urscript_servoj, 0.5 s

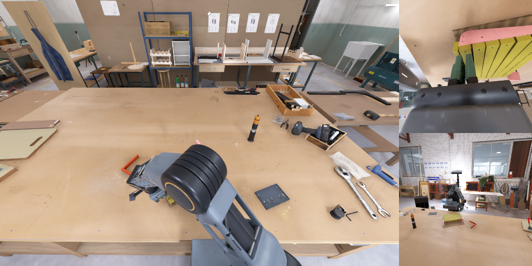R joints -56 36 101 -22 54 131, 353 331 865, 17 -30 -94, 86 50 -1, 6. Torso joints 470. Base. Camera 25 167 1507, 76 1 -65, 1 -100 0
servoj([-0.9771, 0.6301, 1.7695, -0.3851, 0.9445, 2.2820])
rq_move(238)
set_torso([0.470])
set_base([0.000, 0.000, 0.0000])

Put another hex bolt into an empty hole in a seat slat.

servoj([-0.9766, 0.6330, 1.7702, -0.3868, 0.9420, 2.2839])
rq_move(255)
set_base([0.000, 0.000, 0.0001])
